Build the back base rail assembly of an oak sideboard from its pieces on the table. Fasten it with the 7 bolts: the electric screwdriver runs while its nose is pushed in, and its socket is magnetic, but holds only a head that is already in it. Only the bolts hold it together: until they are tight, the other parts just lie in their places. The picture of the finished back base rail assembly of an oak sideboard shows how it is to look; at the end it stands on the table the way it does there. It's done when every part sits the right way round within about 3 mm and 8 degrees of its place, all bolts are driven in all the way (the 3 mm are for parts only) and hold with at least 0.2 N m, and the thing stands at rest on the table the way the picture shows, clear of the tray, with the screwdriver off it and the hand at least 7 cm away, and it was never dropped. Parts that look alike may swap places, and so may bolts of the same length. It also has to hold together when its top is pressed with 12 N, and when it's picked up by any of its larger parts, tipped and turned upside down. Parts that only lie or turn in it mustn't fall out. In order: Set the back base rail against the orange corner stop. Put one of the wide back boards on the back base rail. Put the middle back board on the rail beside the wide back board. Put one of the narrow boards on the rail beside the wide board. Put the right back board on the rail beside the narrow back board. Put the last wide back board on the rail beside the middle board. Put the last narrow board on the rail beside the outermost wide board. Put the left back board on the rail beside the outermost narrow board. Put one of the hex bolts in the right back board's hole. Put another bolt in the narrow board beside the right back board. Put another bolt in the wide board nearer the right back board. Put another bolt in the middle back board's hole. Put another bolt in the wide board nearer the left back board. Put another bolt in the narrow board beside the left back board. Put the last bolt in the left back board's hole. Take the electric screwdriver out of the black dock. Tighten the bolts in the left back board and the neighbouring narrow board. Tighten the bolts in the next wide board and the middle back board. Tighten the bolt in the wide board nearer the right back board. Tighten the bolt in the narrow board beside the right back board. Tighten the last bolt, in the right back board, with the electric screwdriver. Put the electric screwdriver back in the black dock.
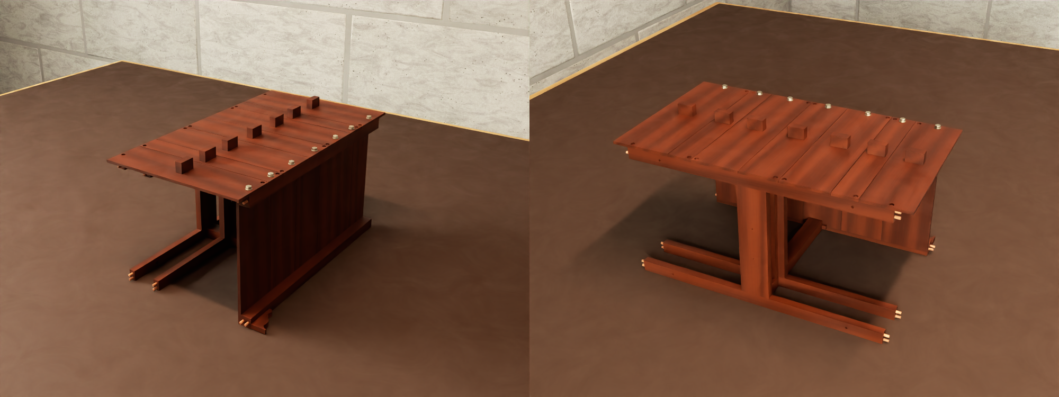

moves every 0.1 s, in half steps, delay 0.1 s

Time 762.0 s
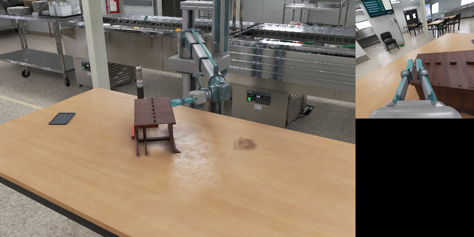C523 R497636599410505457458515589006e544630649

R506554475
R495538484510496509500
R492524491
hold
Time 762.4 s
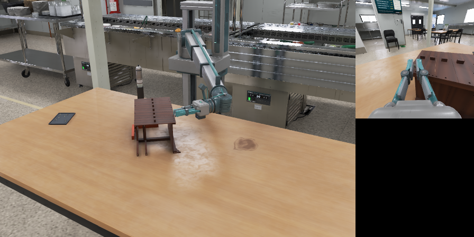C523 R499644596412499453453501588006e547642647

hold
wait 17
R498502501498500499500
R498508501
R498510501
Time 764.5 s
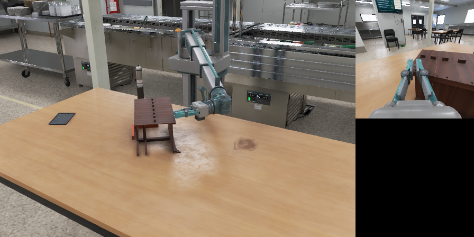C523 R499645595412499453453500588006e546643646

R498510501498500499500
R498508501
hold
R500506500
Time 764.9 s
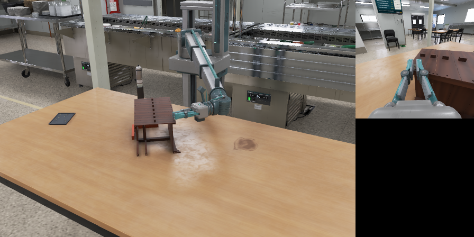C523 R498647595412499453453501588006e545644647

hold
R502504501
R502506501
R502508501
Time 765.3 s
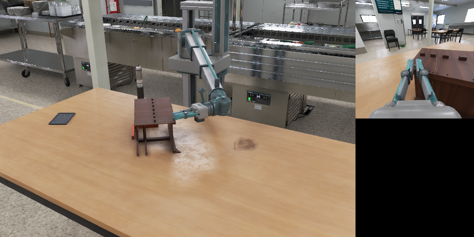C523 R498647595412499453453501588006e545645647

R500500500
hold
hold
hold
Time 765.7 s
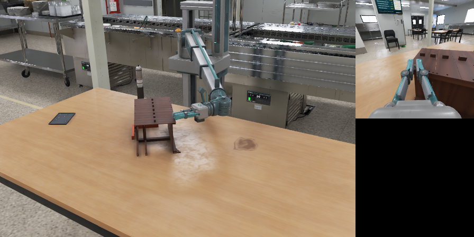C523 R498647595412499453453501588006e545645647

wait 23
R500502500
hold
hold
hold
hold
hold
hold
hold
hold
hold
hold
hold
hold
R498504499
R500504500
R500506500
R500508500
hold
R500502500500500500500
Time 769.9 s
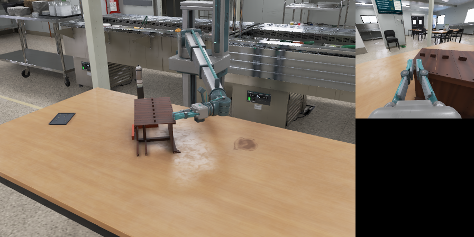C523 R498647595412498453453501588006e545645647

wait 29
R498500499497500495500
R498498499488500490500
R498498499485500487500
R498500499486500492500
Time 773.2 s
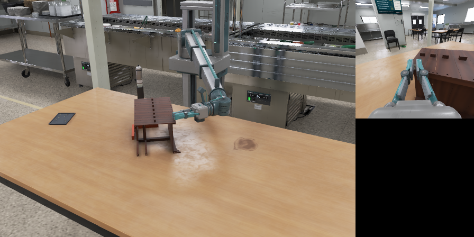C523 R498647595412499453453503588006e545645647

hold
R498500499
hold
R501500498
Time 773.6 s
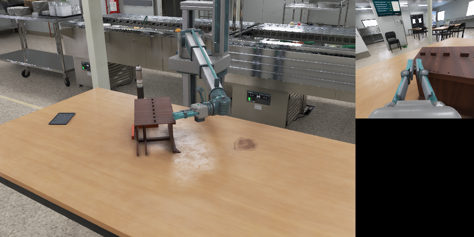C523 R498647595412500453453511588006e545645647

R502500499
hold
R502500501
hold
R499500502
hold
R498500501
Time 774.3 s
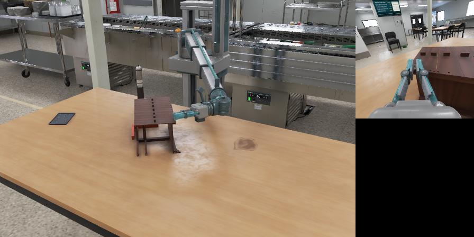C523 R498647595412499453453511588006e545645647

hold
hold
R500502500
hold
R500504500
hold
R500506500
R500506500501500498500
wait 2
R500502500
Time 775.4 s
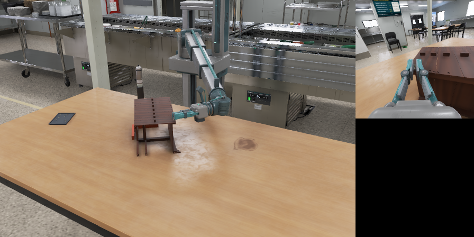C523 R498647595412499453453511588006e545645647

hold
R500502500500500500500
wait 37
R500500500
R500494500
R499484502501500498500
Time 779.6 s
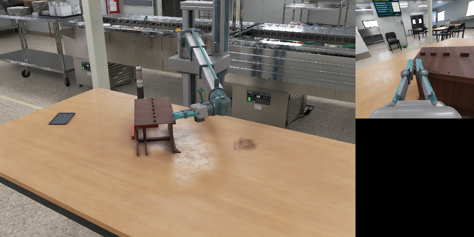C523 R498647595412499453453511587006e545645647

R495464503499502496500
R481448513493506489500
R448440532480516471500
R415440552464526454500
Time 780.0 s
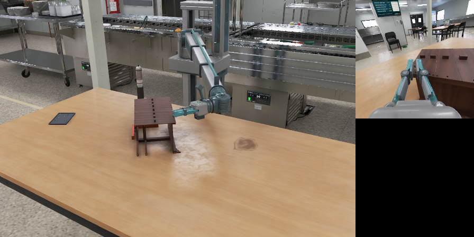C523 R498644596412500453453512588006e545640647

R390442567451534441500
R379448574444542437500
R376458577442546436500
R374470579441550438500
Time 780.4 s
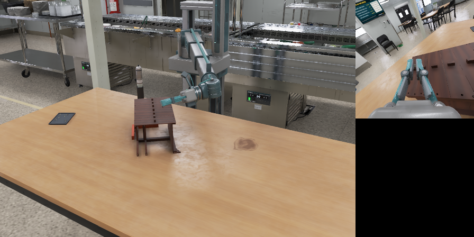C523 R483634604408516465474541587006e534625649

R373482581443554441500
R374494579444558443500
R374506577445562448500
R377516575444564450500
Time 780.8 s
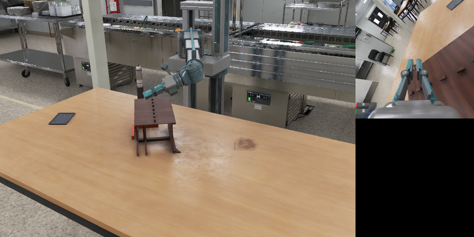C523 R463631617409538482514568572006e515610652

R379526574444566452500
R379534574445568454500
R381542575443570460500
R381546575443572466500
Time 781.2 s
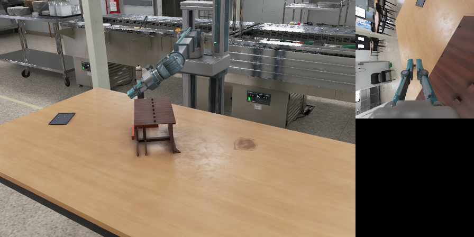C523 R445634628418558497553576538006e494603654

R383550575443576468500
R383552575445576469500
R379554574447578469500
R377556574450580470500
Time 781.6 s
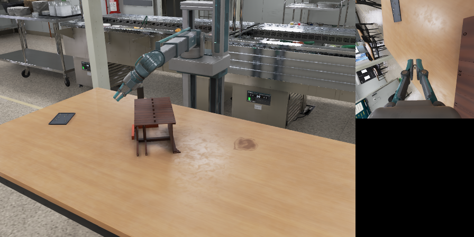C523 R427641639431572507572569491006e471602660

R375556575452582471500
R377556575455582470500
R379554576457584470500
R379552574459584469500
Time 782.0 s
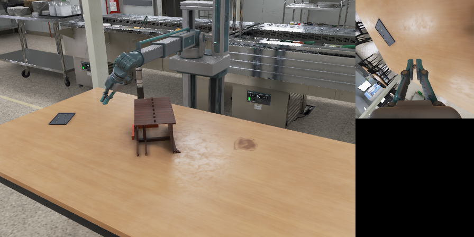C523 R408650651448584512567549445006e446604667

R380552572461586469500
R378554572463586470500
R379554570466588469500
R380554570468588469500
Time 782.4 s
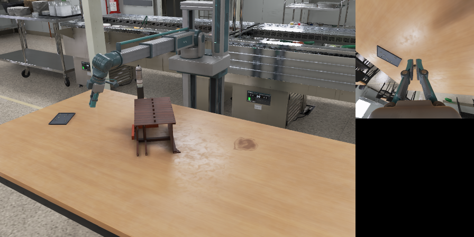C523 R389658662468594512540525412006e419606677

R382554573470590468500
R383554575472590468500
R383554575474590467500
R382554573477588466500
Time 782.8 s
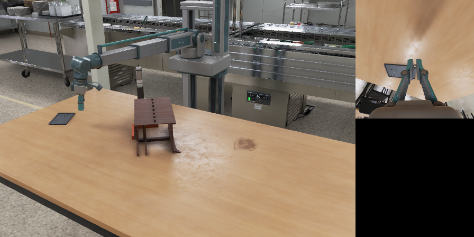C523 R371667673489599506497506400006e392611690

R378556572479588464500
R382556566479584464500
R398554559483572468500
R423552546487554475500
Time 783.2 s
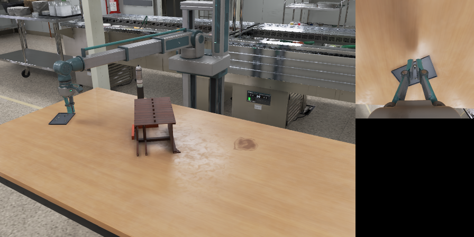C523 R353675684507600495453499412006e366619705

R453544530492534485500
R474536515
R490528505
R497522503
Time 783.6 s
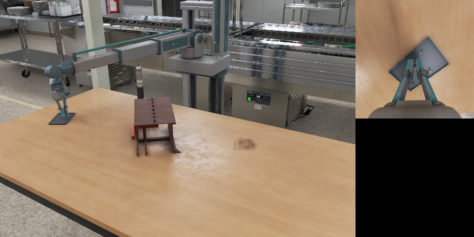C523 R344682689516598486434500425006e353626714

R499516502
R499510502
hold
hold
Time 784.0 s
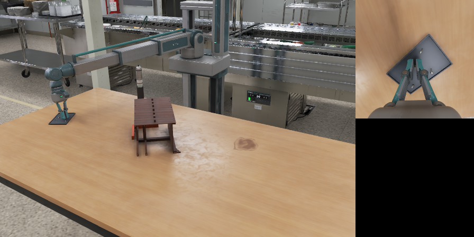C523 R343685690516598486432500426006e352629715

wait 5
R500502500500500500515
R500502500500500500507
hold
hold
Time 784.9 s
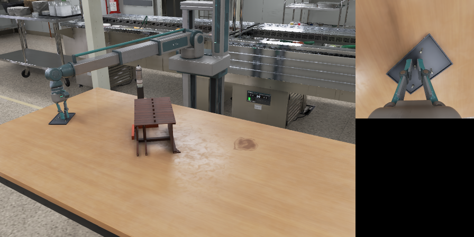C523 R343685690516598486432500426012e352629715

hold
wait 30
R500492500
R500474500
R498462501501496502500
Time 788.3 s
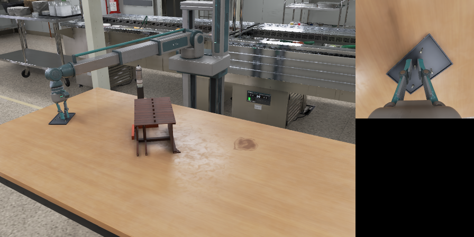C523 R343685690516598486432500426013e352629715

R492458506505490506500
R489466509509482511500
R482476511514476515500
R484482510512476514500
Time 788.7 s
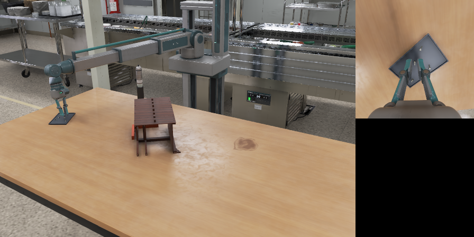C523 R342680690514598488435500424013e353623714

R488490507509482511500
hold
hold
hold
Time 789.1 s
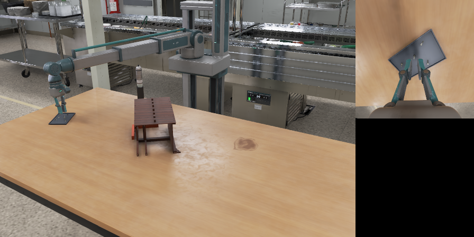C523 R340678692509599495444500417013e353621712

hold
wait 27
R500500500500502500500
R505508497500508500500
R512520493500514500500
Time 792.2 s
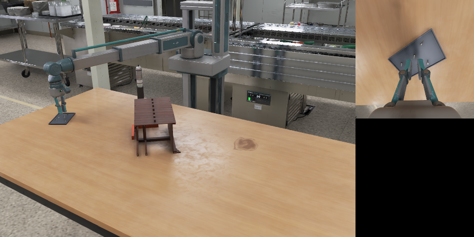C523 R340678692508600495444500417013e354621712

R518530489500520500500
R521536487502522501500
R517534491502518501500
R510530495
